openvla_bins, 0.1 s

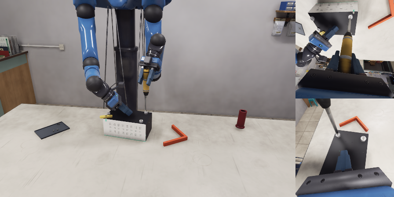R -94 70 1091, 69 62 36, 14 38 -91, 0. L -16 -79 1039, -30 93 -21, 89 19 -41, 34. Base. Camera 609, 1 -92 -39

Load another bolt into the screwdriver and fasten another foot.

128 128 128 128 128 128 3 128 129 129 128 128 128 66 128 128 128
